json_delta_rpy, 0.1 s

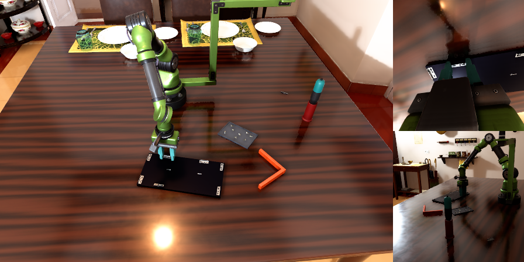R 386 -13 23, 0 0 -100, 26 97 0, 35. Camera 1111 41 865, -71 6 -70, 9 100 0

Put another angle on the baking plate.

{"arm": {"position": {"x": -0.9, "y": 0.0, "z": 0.0}, "rotation": {"roll": 0.0, "pitch": 0.0, "yaw": -0.3}, "grip": 0.53}}
